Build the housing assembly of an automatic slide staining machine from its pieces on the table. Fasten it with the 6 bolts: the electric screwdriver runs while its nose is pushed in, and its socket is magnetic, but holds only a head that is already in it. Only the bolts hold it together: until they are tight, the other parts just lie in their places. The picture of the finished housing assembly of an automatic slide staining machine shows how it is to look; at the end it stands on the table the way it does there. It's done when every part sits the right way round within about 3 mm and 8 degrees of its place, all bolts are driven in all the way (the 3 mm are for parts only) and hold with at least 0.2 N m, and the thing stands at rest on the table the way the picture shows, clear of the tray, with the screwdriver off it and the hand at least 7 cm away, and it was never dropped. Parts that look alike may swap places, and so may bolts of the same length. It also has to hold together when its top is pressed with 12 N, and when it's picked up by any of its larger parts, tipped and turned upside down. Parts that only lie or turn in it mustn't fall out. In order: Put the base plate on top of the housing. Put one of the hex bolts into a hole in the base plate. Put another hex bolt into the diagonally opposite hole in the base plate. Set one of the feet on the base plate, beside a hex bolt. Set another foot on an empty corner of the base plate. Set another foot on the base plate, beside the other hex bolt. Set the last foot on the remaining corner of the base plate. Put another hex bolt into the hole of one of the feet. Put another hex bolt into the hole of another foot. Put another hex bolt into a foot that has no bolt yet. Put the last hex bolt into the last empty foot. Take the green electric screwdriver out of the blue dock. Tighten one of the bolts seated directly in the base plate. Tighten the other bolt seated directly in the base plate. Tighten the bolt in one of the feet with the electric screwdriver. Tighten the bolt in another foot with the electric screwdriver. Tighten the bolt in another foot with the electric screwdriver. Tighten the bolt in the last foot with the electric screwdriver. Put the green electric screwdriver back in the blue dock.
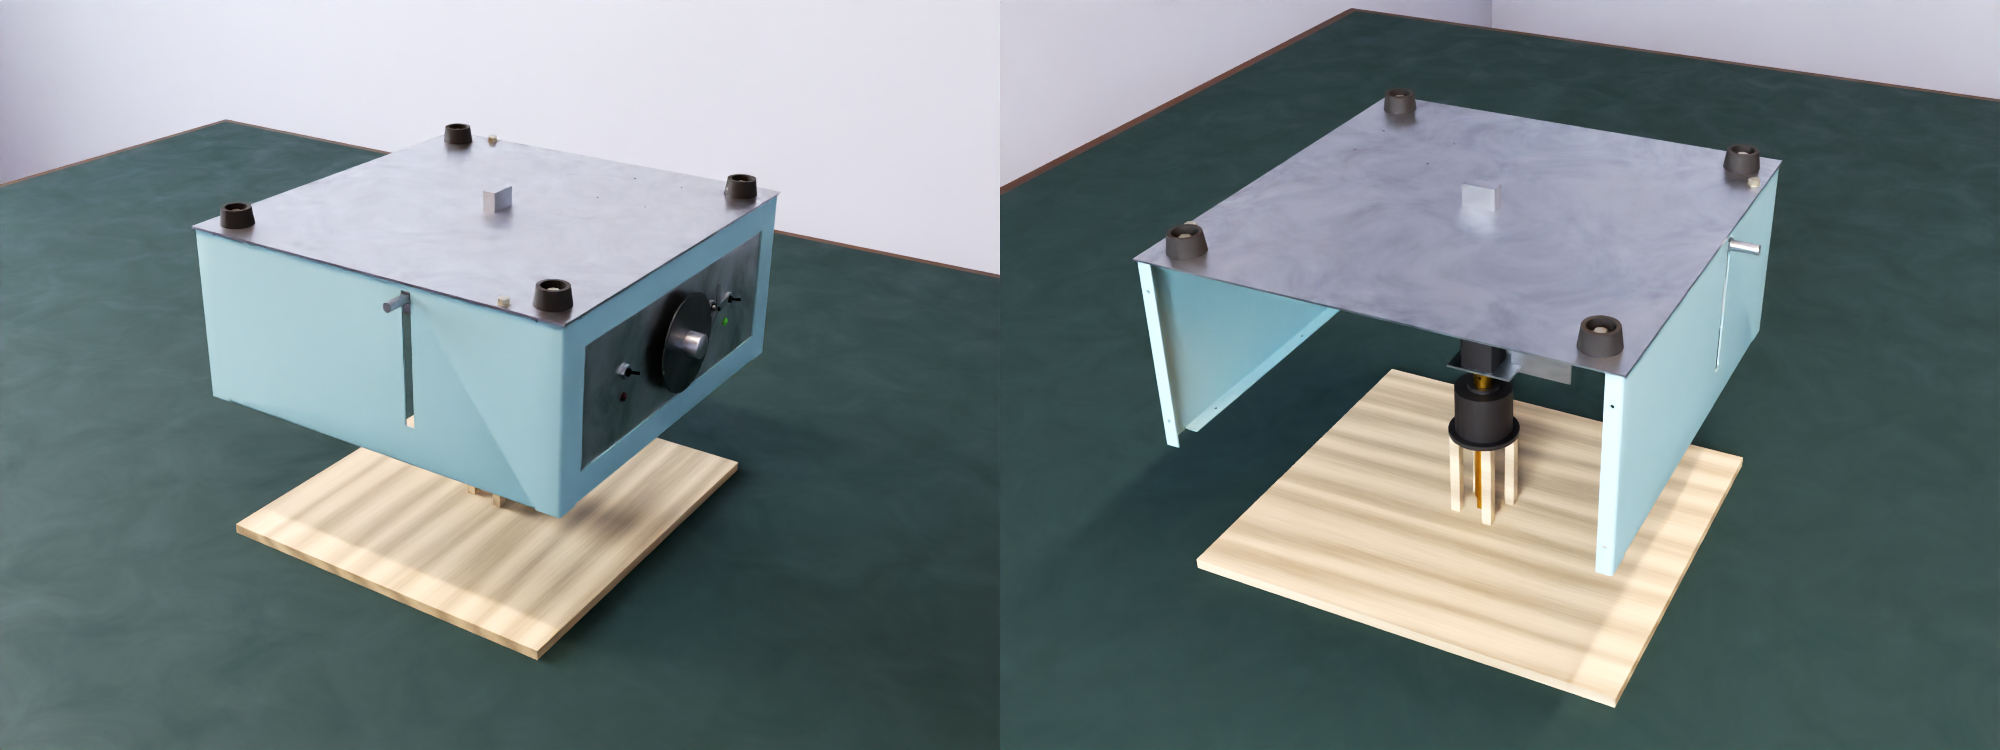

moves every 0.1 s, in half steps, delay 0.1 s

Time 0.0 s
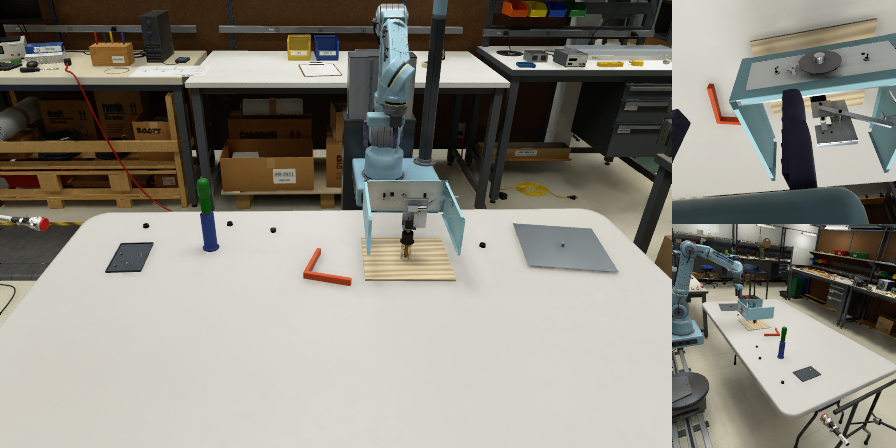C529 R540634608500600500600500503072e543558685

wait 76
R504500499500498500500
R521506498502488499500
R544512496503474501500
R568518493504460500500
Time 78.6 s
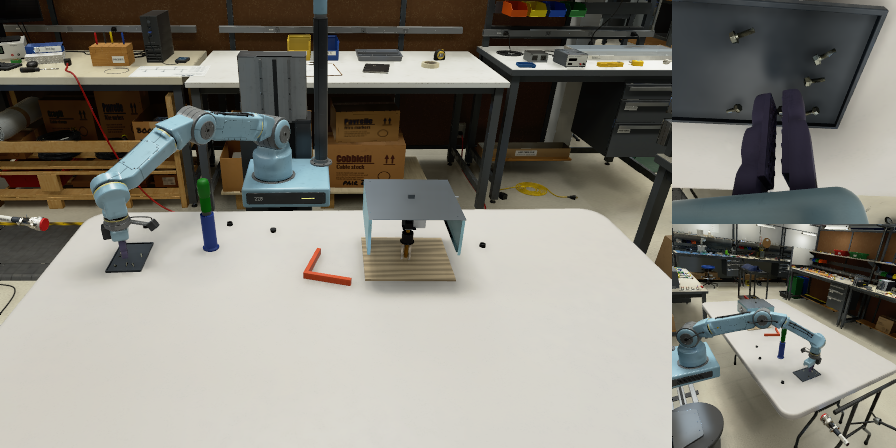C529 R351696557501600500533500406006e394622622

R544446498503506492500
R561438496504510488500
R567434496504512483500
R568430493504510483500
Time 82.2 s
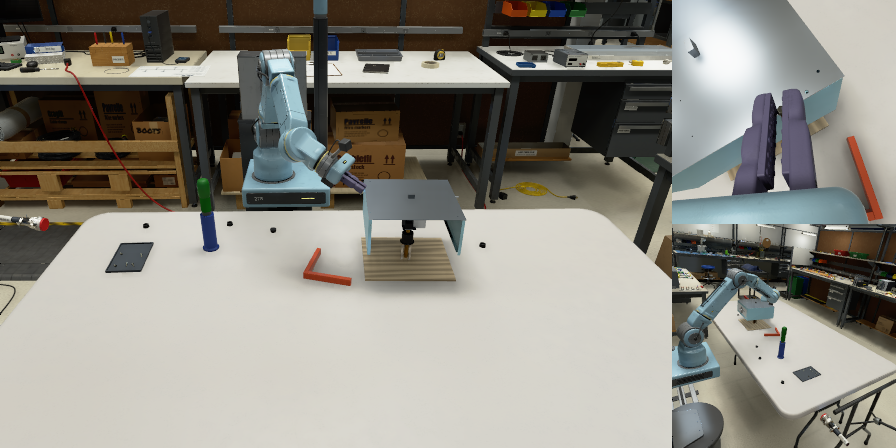C529 R519641546582544465460501408006e456584636

R525500499
hold
hold
hold
hold
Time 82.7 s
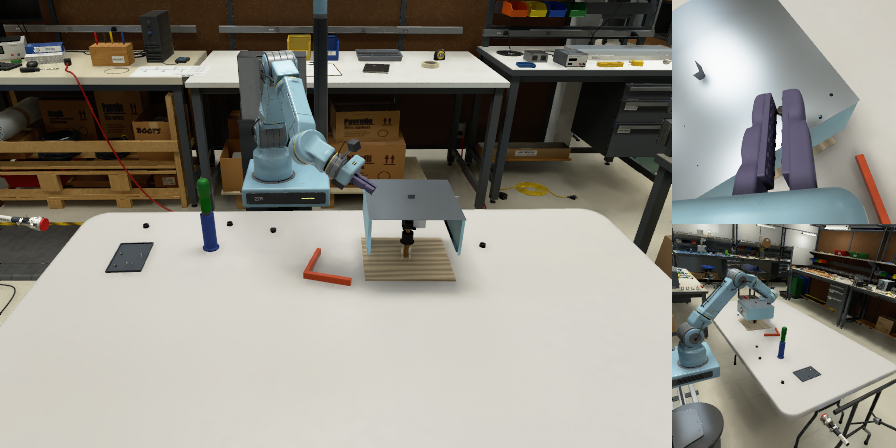C529 R522641546583542463459500409006e457585635

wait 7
R500502496
R500514483
R499526470
R500532466
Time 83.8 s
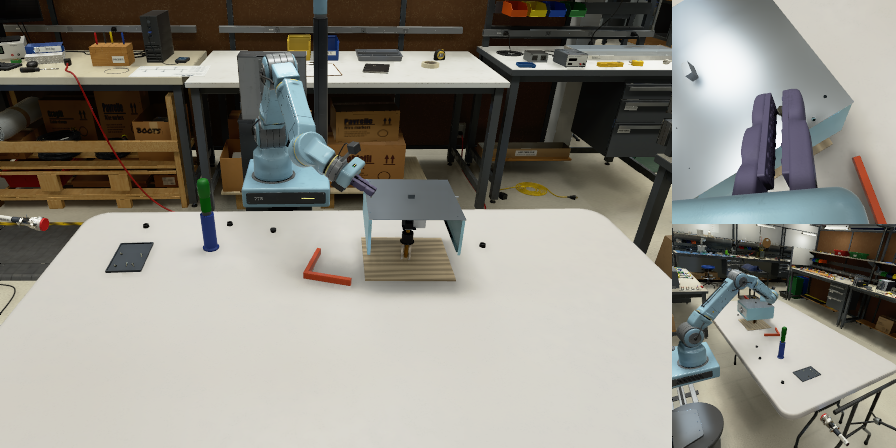C529 R522643543583542463459501409006e457588632

R499528475
R499524487
R499518496
hold
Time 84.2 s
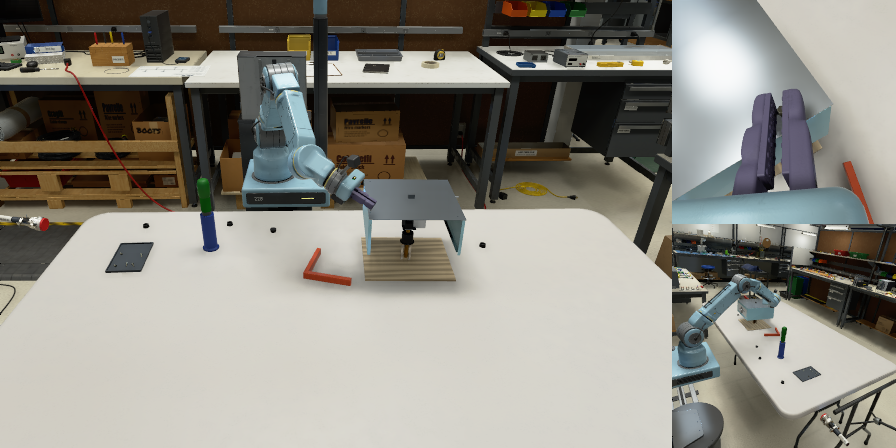C529 R522649539583542463459500409006e458593628

hold
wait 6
R500502500
R501502502
R501504502
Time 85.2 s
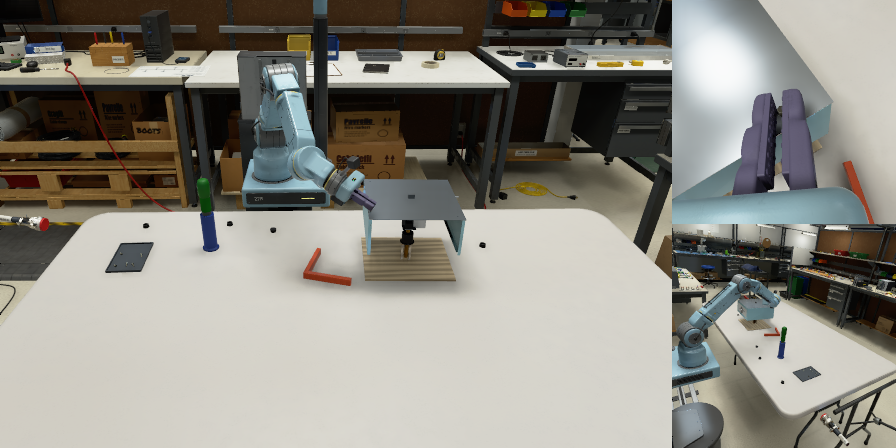C529 R522649539583542463459500409006e458593628

hold
R500504500
R499504498
hold
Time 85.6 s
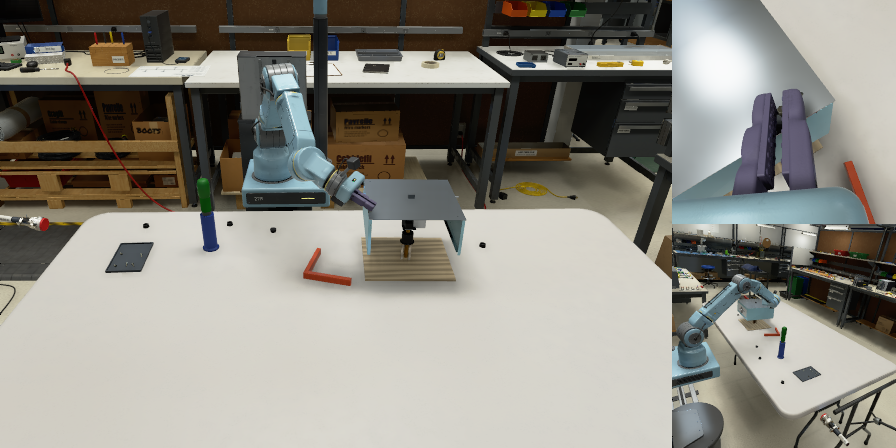C529 R522649539583542463459501409006e458593628

R497506499498500501500
R497506499494500489500
R500500500500500500500
hold
hold
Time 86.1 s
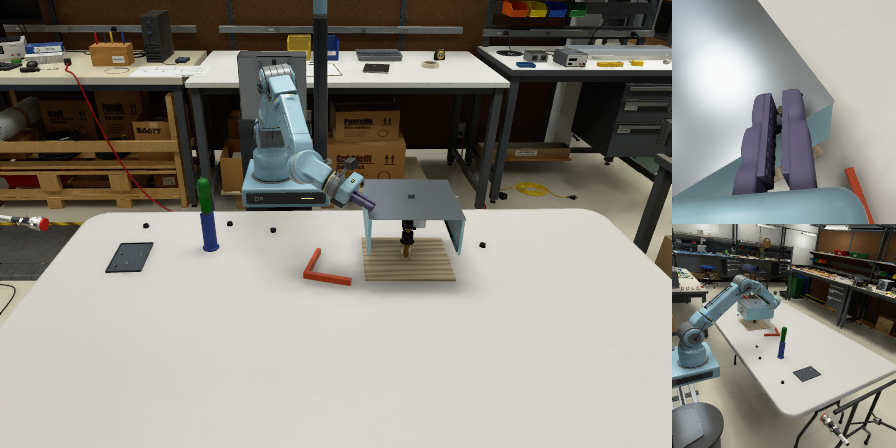C529 R522649539583541463460500409006e457593628

hold
hold
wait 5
R499498498
hold
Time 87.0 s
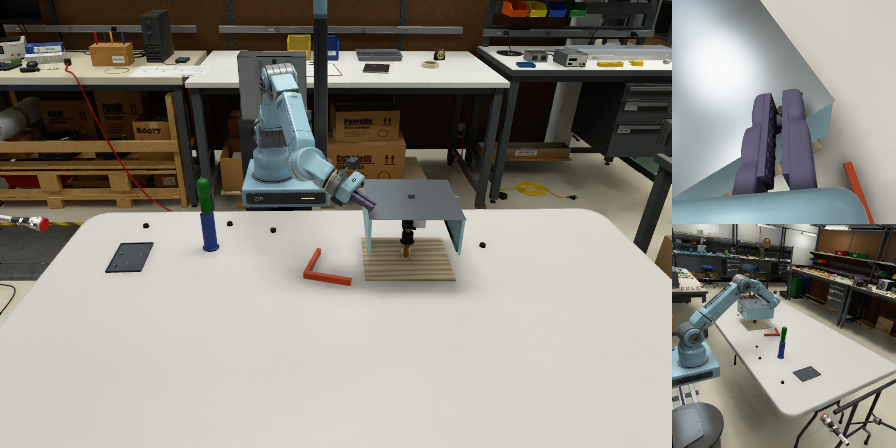C529 R522649539583541463459500409006e457593628

hold
hold
R500502500
hold
R498504501
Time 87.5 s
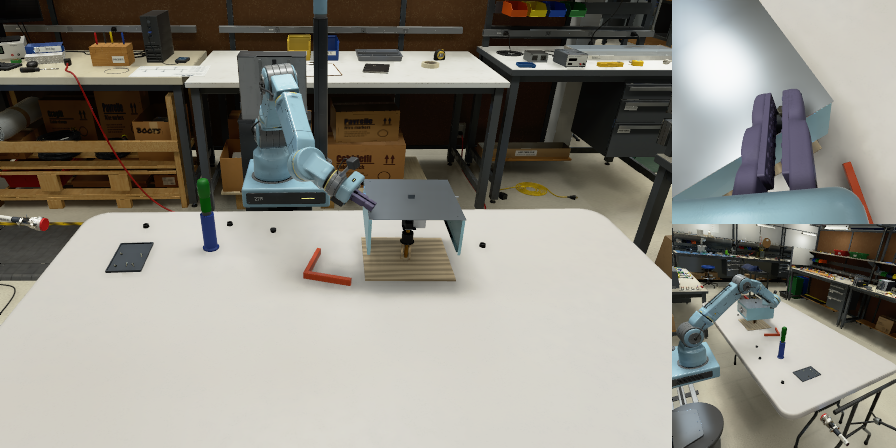C529 R522649539583541463459500409006e457593628

R498504501501500502500
hold
R500504500499500496500
R498502501494500483500
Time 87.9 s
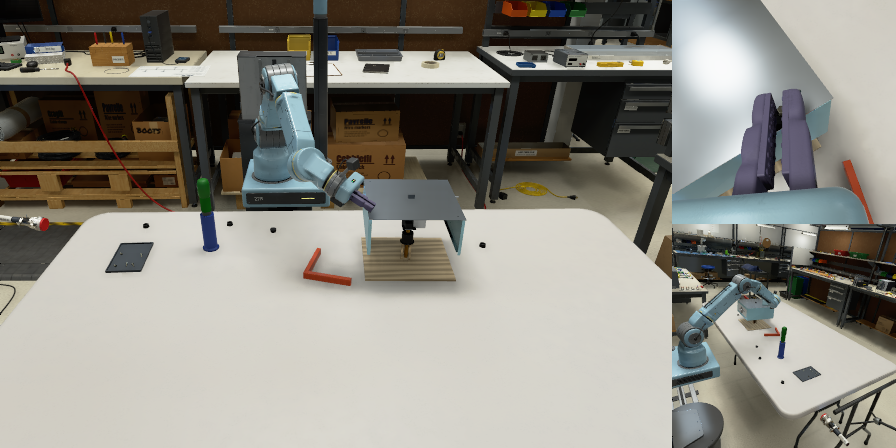C529 R521650539583541463459500409006e457593628

R496504501490500474500
R496502500487500471500
R496502500488500475500
R496502500492500486500
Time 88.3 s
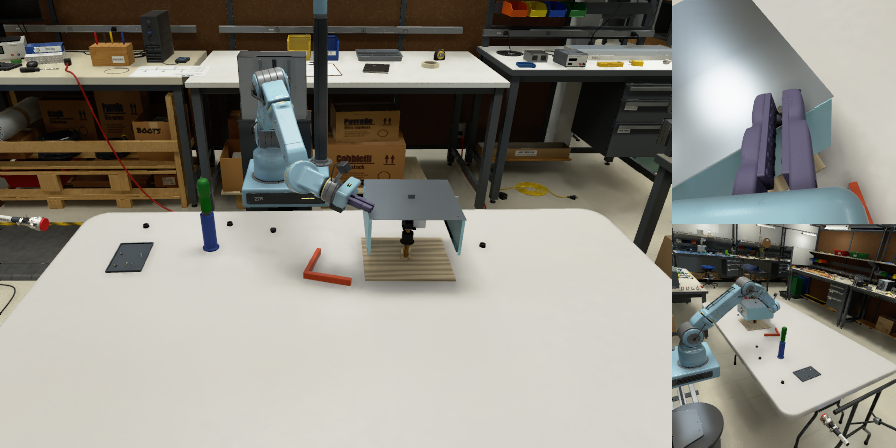C529 R521650540589521460459500409006e450596624

R498504501
hold
R499504498
hold
hold
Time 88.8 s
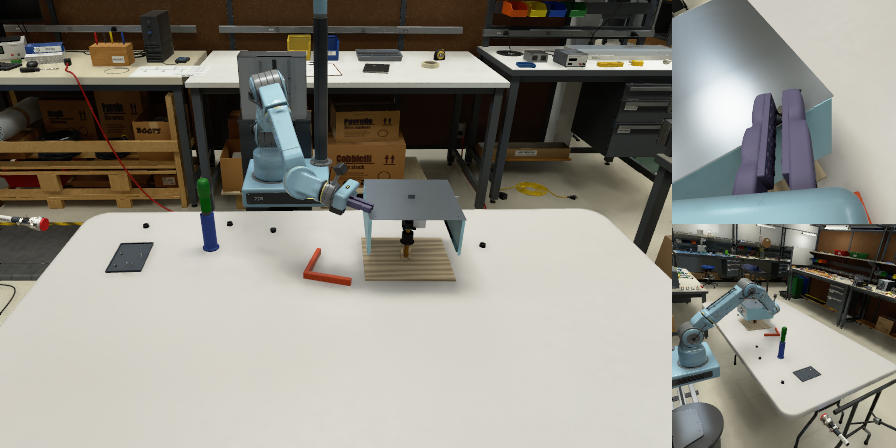C529 R520651540590518460460500409006e449597623

R500500500
hold
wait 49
R500502500500500500514
R500502500500500500507
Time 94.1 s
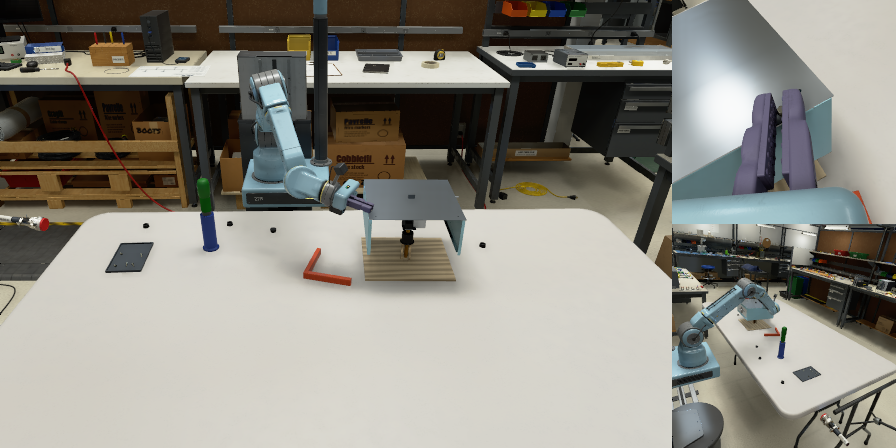C529 R520651540590518460459500409007e449597624

hold
hold
hold
hold
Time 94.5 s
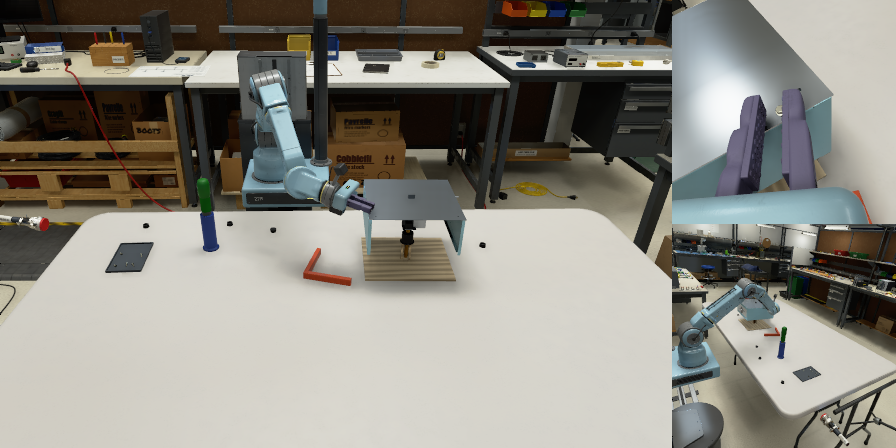C529 R520651540590519460459500409013e449597624

R497496499
R496486500
R492472501
R481454505501496504500
R463444510502490506500
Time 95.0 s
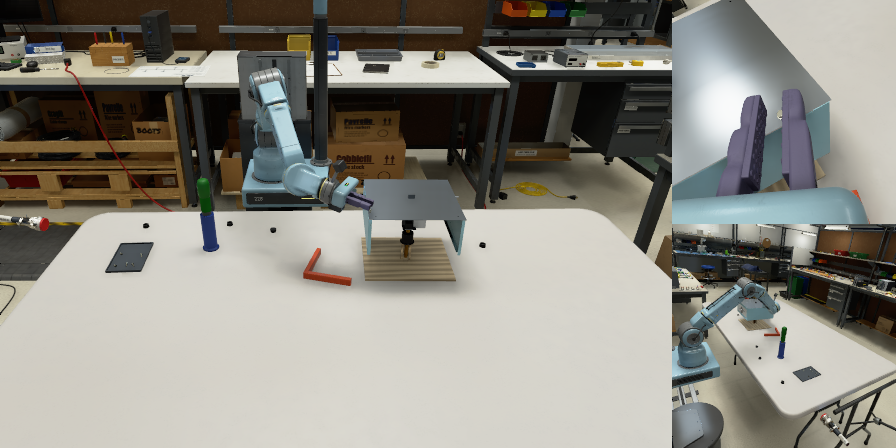C529 R519646540590519461460500408013e448594626

R438442517504482509500
R422456525506472515504
R413470529507468519500
R407480531505466519497
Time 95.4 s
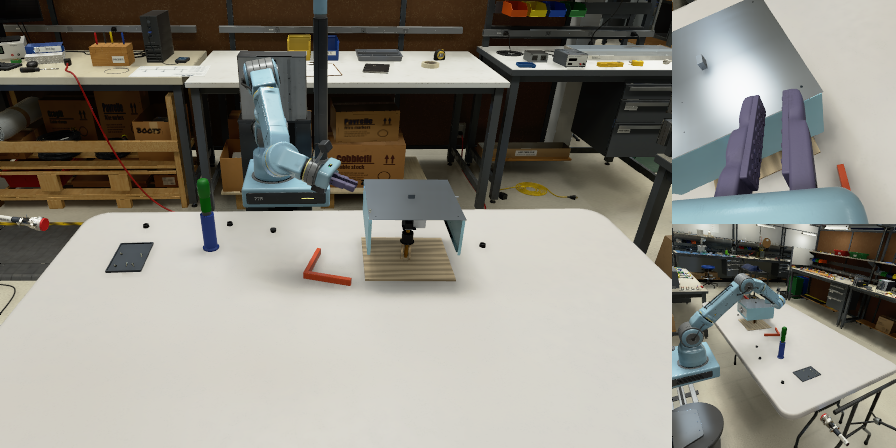C529 R505635544593528476475500403017e441588630

R408490533503466518500
R405498532501464519500
R405502532501466519500
R403502533501466519500
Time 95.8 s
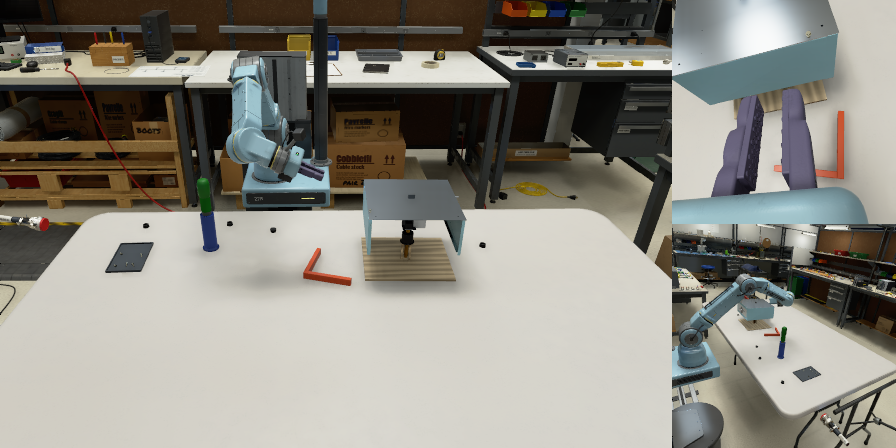C529 R484633551591542500500500400015e432589630

R403500533499466520500
R407502531496466519505
R407504531496466519500
R401502533494466519500
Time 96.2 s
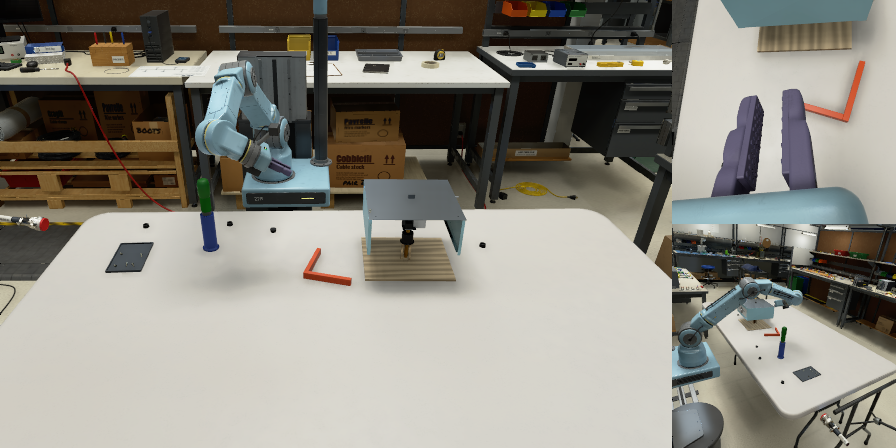C529 R463633558581555520524500403019e423592628

R402500535494464517500
R405498536494464517500
R407500536491466516500
R407500537489466517500
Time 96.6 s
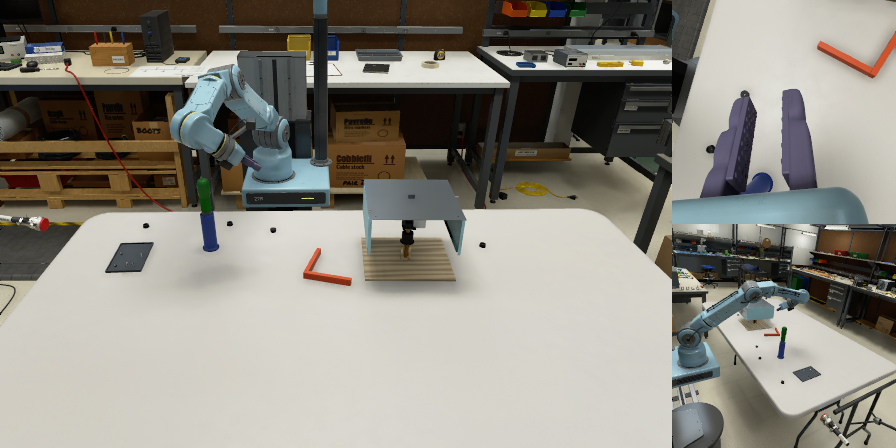C529 R442633566565566536548500412020e415594629

R407502536489466515503
R402502535489466515500
R400504534488466513496
R401504533488466513500
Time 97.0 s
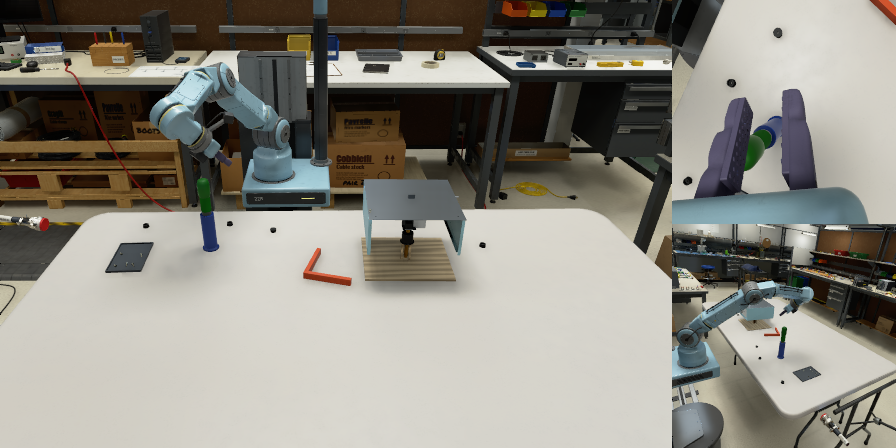C529 R421633574547577543568500426023e407594633

R401504533485464512500
R402504535483464513500
R402506535483464511500
R403512533483464511500
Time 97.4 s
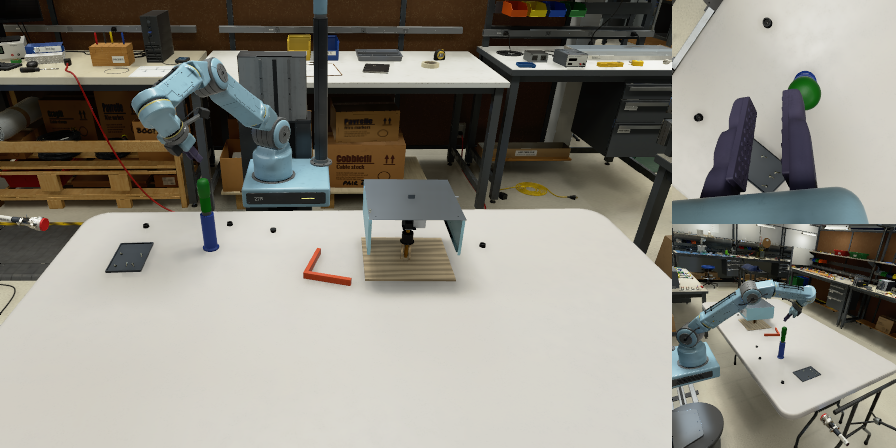C529 R399634581528585544584500446020e402590639

R403528531480462510500
R410544528479460508503e460484545
R425560527479460508500
R438574522477462507500
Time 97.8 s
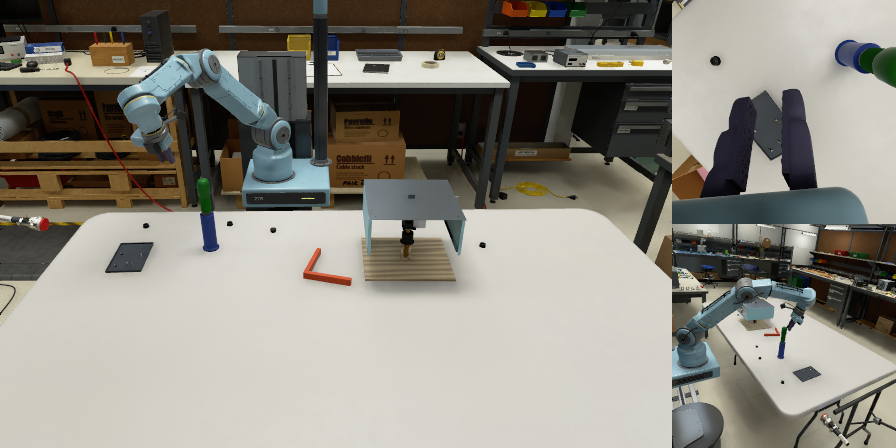C529 R379641588511592537596500472024e394586649

R450586515478462504500
R460594509479466502500
R469600508478468500500e454514530
R472598511478468500500
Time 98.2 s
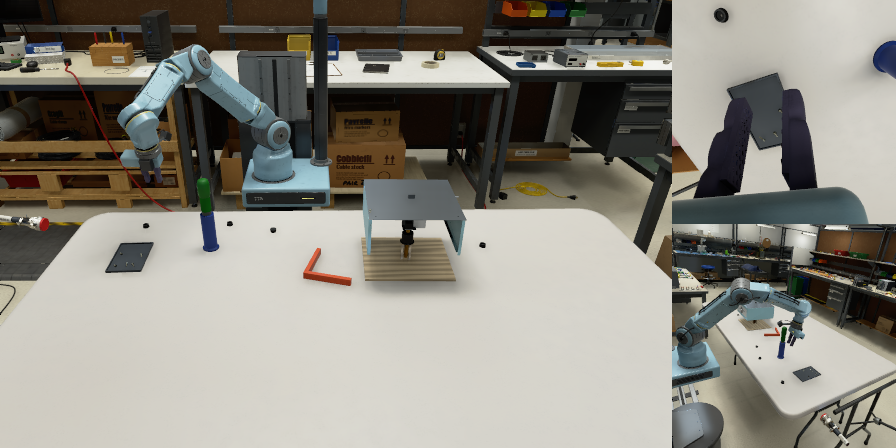C529 R368661591500597523600500500023e385587656

R474598510480468499505
R476596509481468496500
R476592509481470496500e448538520
R476584509483474496500
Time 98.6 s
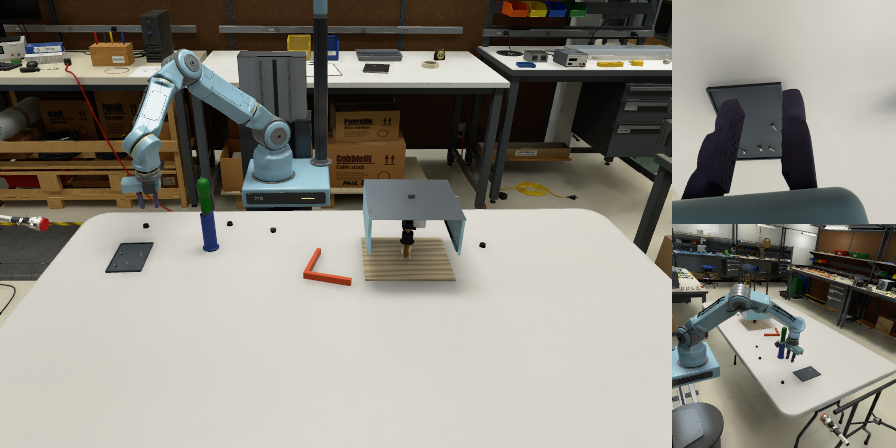C529 R362682593498600509597500524028e374594660

R483566506488478496497
R489546504490484497500
R495524504
hold
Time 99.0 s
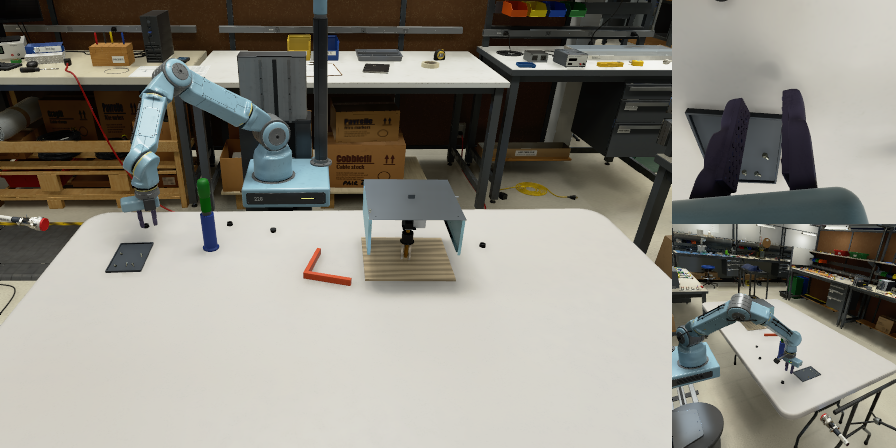C529 R359695595500600500592500538026e368599662

hold
hold
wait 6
R500500496
R500500478
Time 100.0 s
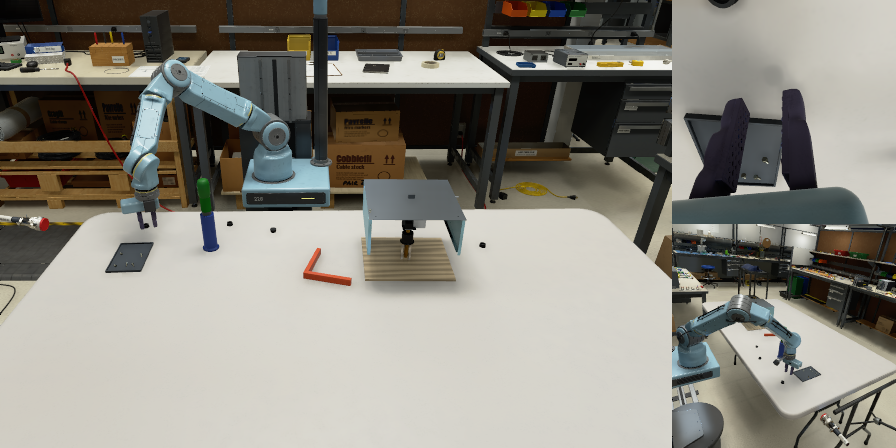C529 R359695594500600500592500538025e368599662

R501500459
R501500440
R501498423
R503502418e510546441
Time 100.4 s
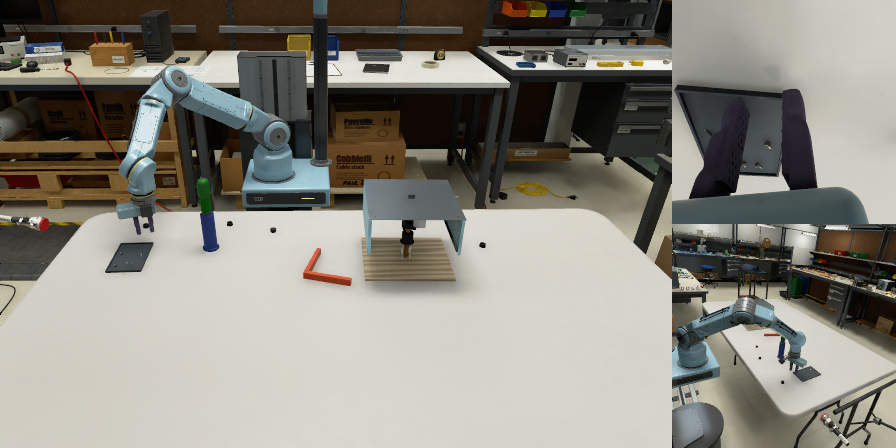C529 R359695582500600500593500538026e370605653

R503502424
R501502440
R503502456
R500500478
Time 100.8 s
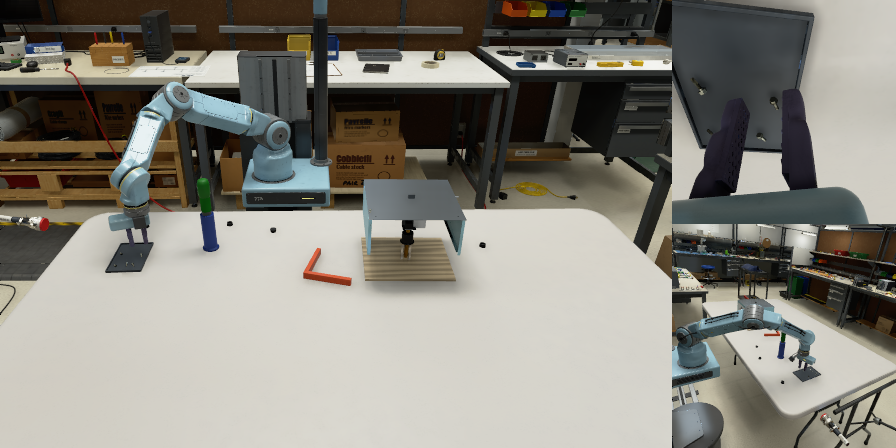C529 R360695568500600500593500538026e373613642

hold
hold
R500500500
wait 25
R500502500500498500493
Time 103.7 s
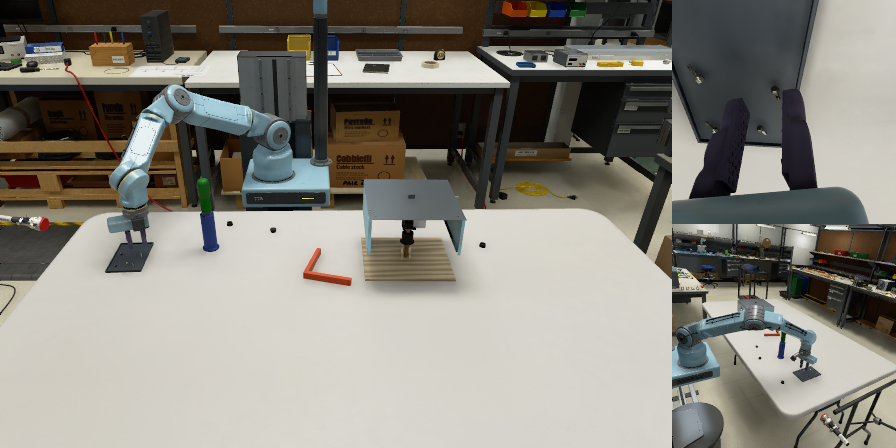C529 R360695567500600500593500538025e373614642

R497506499
R497508497
R497510497500498500493
R497510497
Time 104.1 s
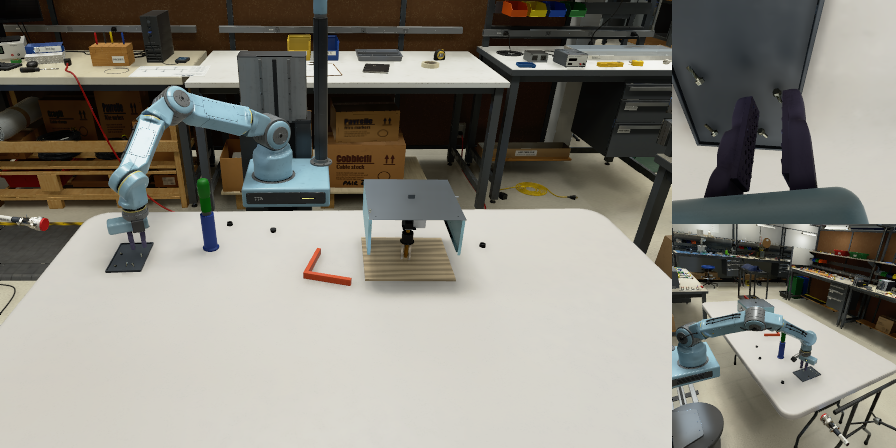C529 R359697567500600500592500539010e373615641

R497512497500498500500
R499512498
R499512498
R500510500
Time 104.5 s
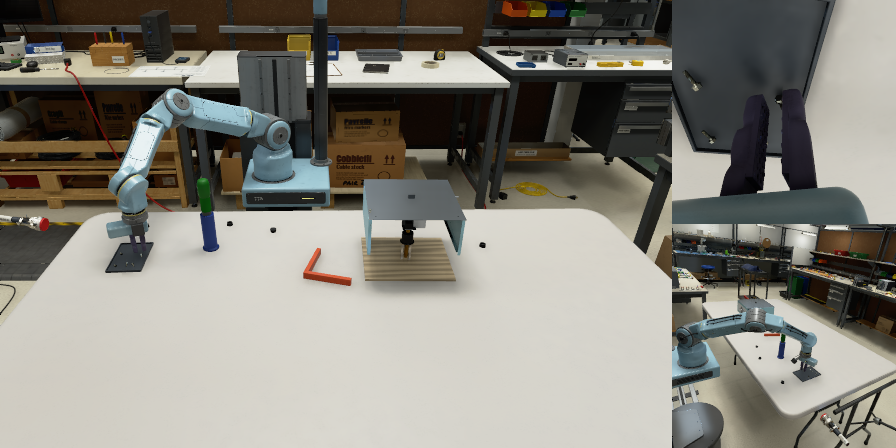C529 R359699566500600500592500540011e373617640

R500510500
R501508502
R500506500
R500506500
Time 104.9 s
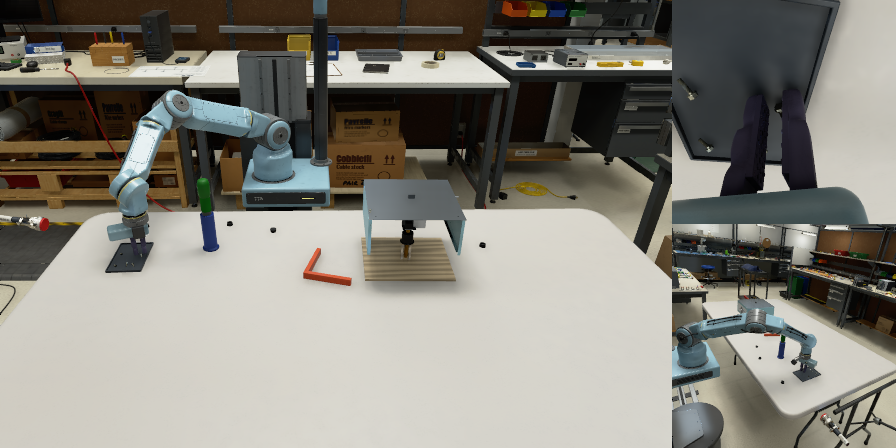C529 R359701567500600500592500540011e373618640

R502506499
R502506499
R500506500
R500500500
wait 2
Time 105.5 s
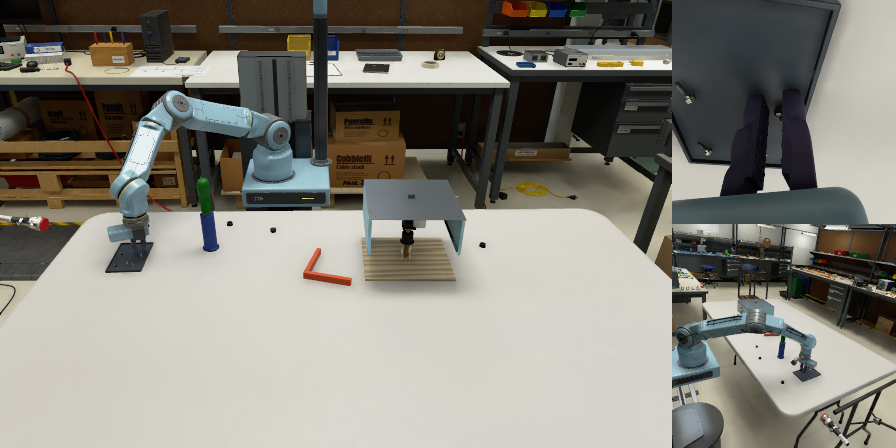C529 R359702567500600500592500540011e373618640

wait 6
R500500500500500500489
hold
hold
hold
hold
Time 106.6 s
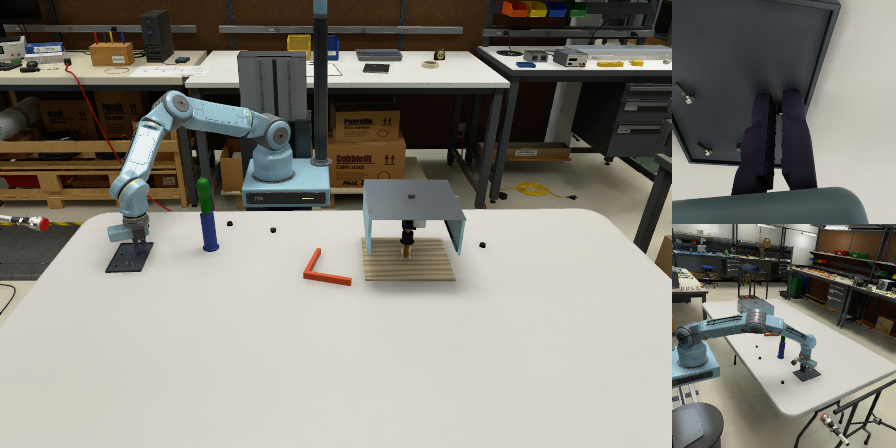C529 R359702567500600500592500540006e373618640

hold
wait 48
R500494500
R500482500
R500478500
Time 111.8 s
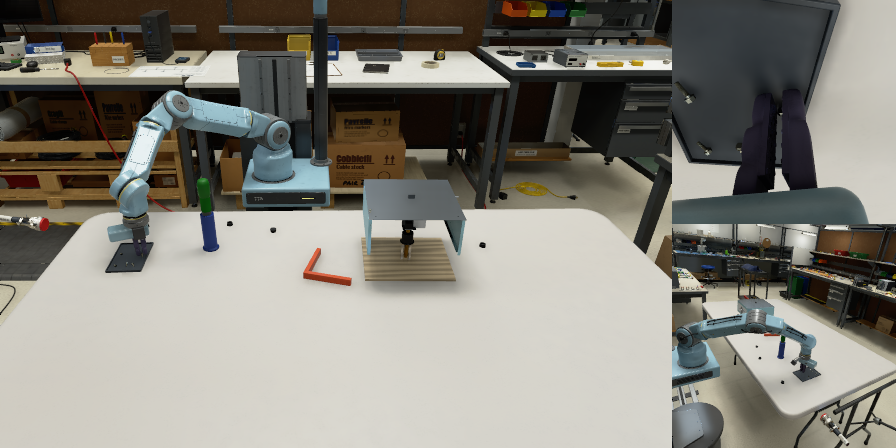C529 R359701567500600500592500540006e373617640

R500480500
R504474500500496500500
R509458501503490501500
R515436501506484504500
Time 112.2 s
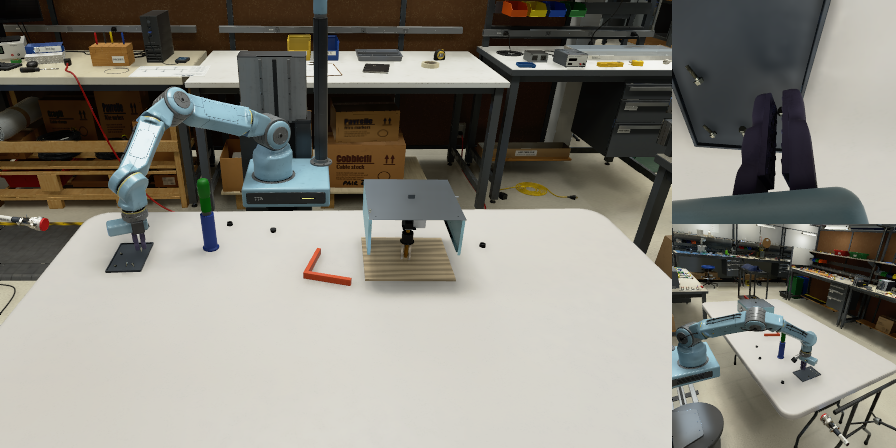C529 R359695567500600500591500542006e375613641

R522420500508478505500
R528406500511474506500
R532404499511472506500
R534404500511472506500e540460498
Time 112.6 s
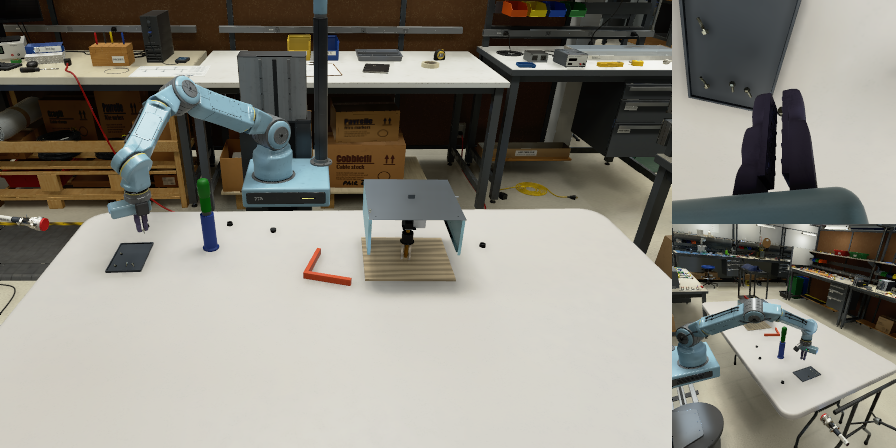C529 R364676567495600506582501557006e383603641

R533406502511472506500
R533406502509472507500
R537410501508470510500
R544414503509470512500
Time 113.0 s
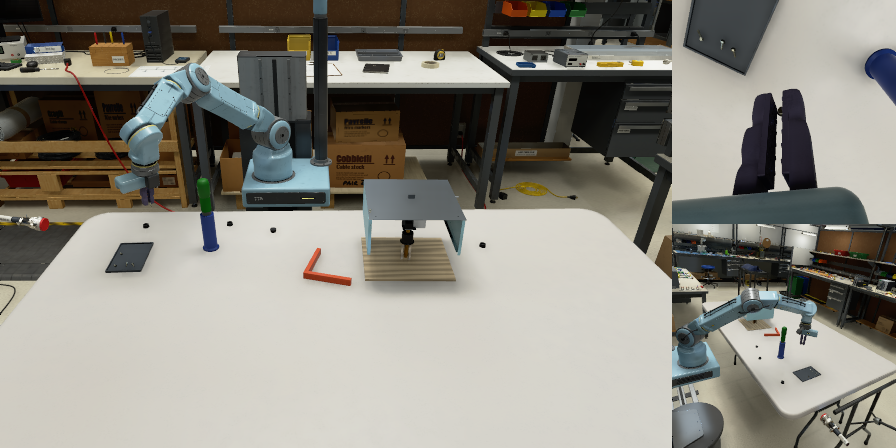C529 R372655567487599511568500574006e393594641

R558416501509468512500
R571428501509466512500
R579444504509466512500e550466509
R588462505507468512500
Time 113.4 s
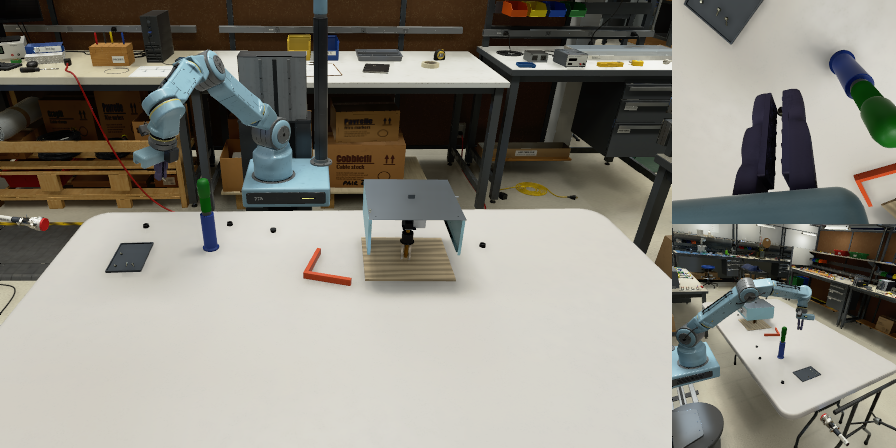C529 R385639567475596513547500588006e405585642

R595478507505470513500
R600488505505470513500
R596494504504472511500
R596498506502472510500e540484504
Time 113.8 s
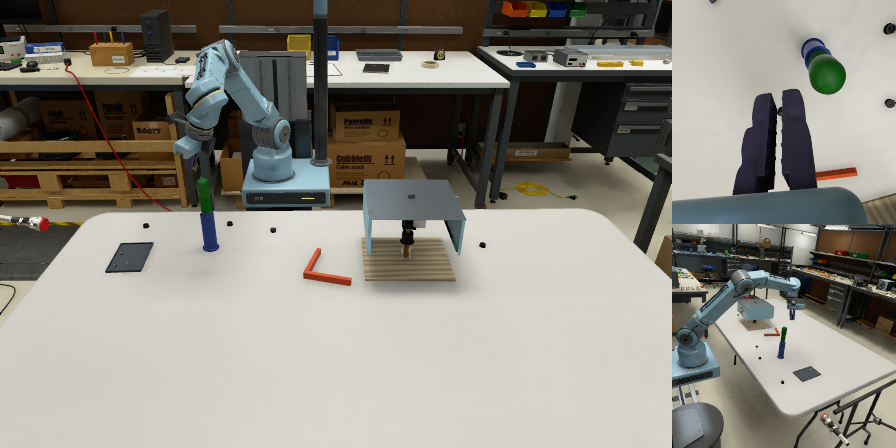C529 R407634569463592510525500597006e416579644

R596500506502472512500
R599502507502472512500
R598500505500474511500
R597496508500472511500
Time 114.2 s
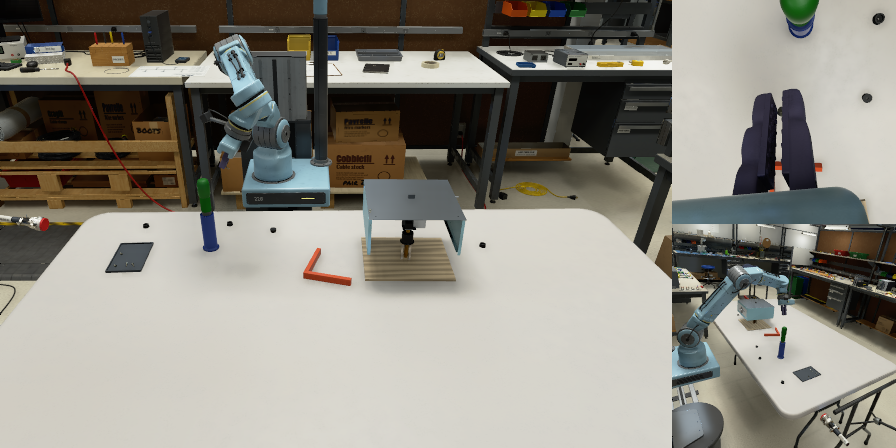C529 R428634570454589502504500600006e426576645

R597494508501472513500e544494498
R599496507499472513500
R598498505498472511500
R602500504498472511500
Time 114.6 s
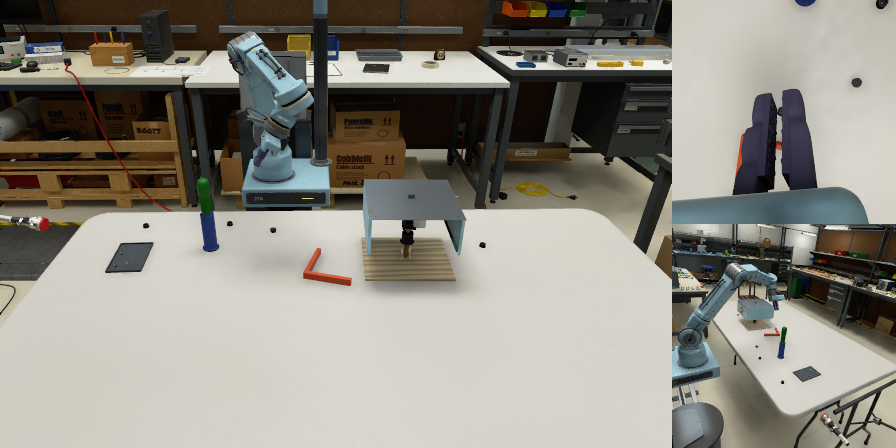C529 R450633572446584491483500599006e437575645

R603500506498472511500
R605500505495472510500e552510491
R607496504495472510500
R604498503495472510500
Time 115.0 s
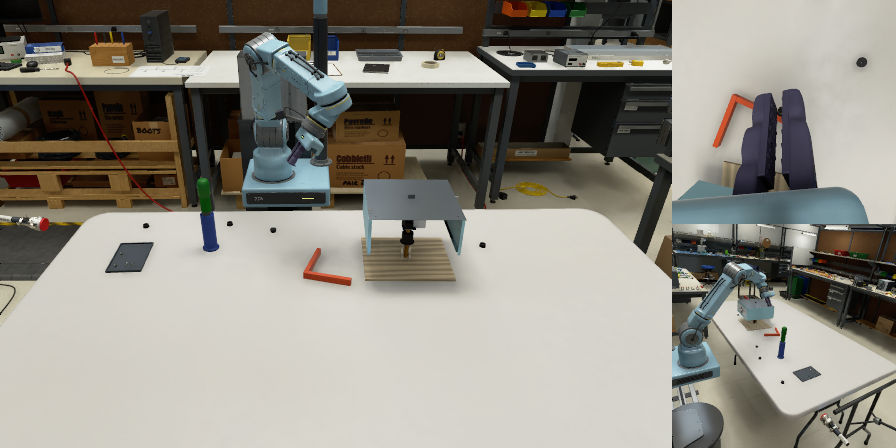C529 R473633573443579477462500593006e449577643

R601498506494472511500
R599498507494472511500e557512498
R598500505493472509500
R598500505493472509500
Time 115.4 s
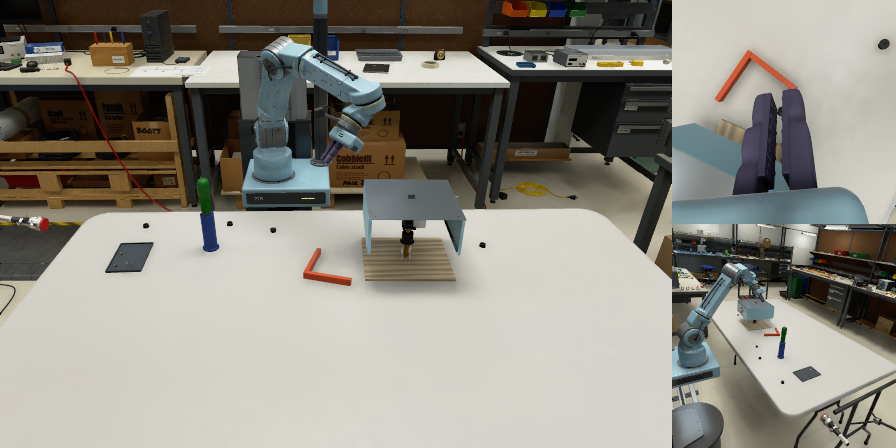C529 R495632574443573461444500583006e462580642

R602500508491472510500
R600500509491472510500e556522502
R600500509490470508500
R600502509490472508500
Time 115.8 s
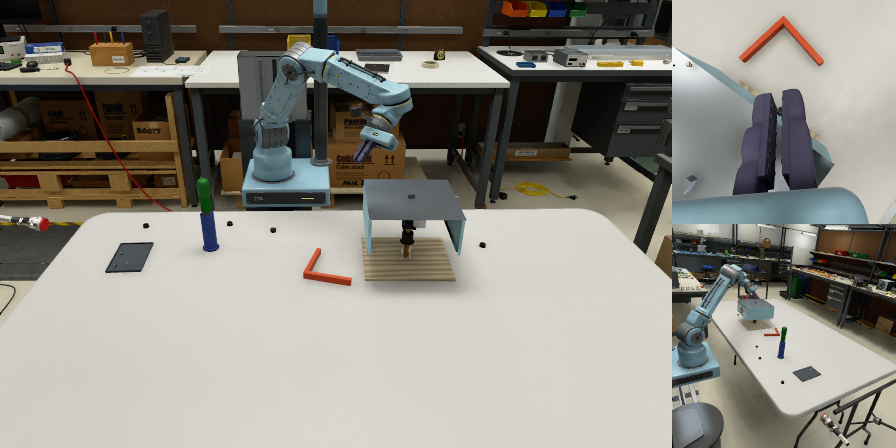C529 R517632576448566445427500569006e476584643

R604502509490472508500
R606502509490470508500
R606500509489470506500e559532508
R605500511489470504500
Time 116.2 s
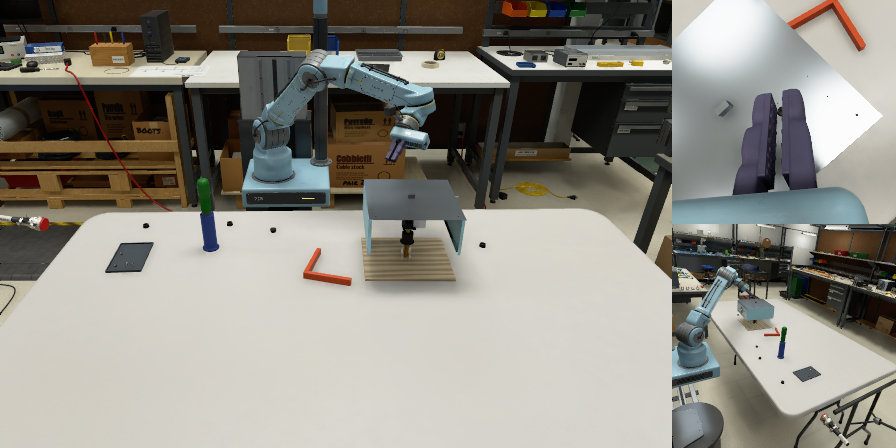C529 R540632578458558430414499551006e490591646

R605504511489470504500
R603510512489472504500
R600516511487472505500e552544508
R593522509486472503500
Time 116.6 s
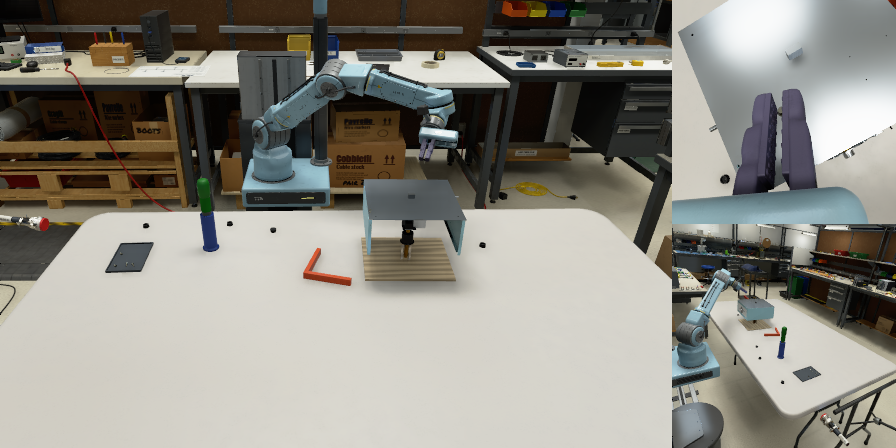C529 R563634580472551418405500532006e502599649

R588528507488472502500
R575528506492476501500
R556522502494482500500
R532512501496490500500
